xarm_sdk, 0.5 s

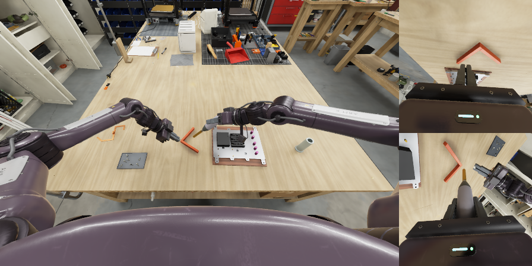R 523 -59 238, 34 70 -62, -45 70 55, 36. L 514 120 103, 0 -55 -83, 100 0 0, 3. Base. Head 0 55. Camera 129 0 715, 57 0 -82, 0 -100 0
right.set_servo_cartesian([523.3, -59.3, 237.6, 138.6, 33.9, -173.4])
right.set_gripper_position(280)
left.set_servo_cartesian([514.2, 119.8, 103.3, -179.8, 33.7, 90.3])
left.set_gripper_position(21)
base.move(0.0, 0.0, 0.0)
head.move(-0.1, 55.0)

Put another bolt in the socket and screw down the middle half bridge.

right.set_servo_cartesian([520.8, -12.7, 228.2, 130.6, 36.2, -175.3])
right.set_gripper_position(0)
left.set_servo_cartesian([515.2, 119.7, 104.1, -180.0, 33.8, 90.1])
left.set_gripper_position(0)
base.move(0.0, 0.1, 0.0)
